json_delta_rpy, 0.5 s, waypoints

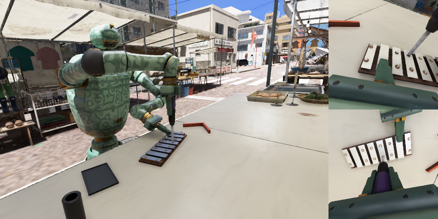R 571 -113 172, 0 0 -100, 0 100 0, 29. L 511 -34 33, 88 0 -47, 0 -100 1, 0. Base. Camera 874 -787 374, -43 86 -25, 90 44 -5

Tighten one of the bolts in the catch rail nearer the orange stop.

{"right": {"position": {"x": 0.4, "y": -1.3, "z": -5.5}, "rotation": {"roll": 0.1, "pitch": 0.1, "yaw": 0.0}, "grip": 0.17}, "left": {"position": {"x": 0.1, "y": 1.1, "z": -12.1}, "rotation": {"roll": 0.3, "pitch": 2.1, "yaw": 0.0}}}
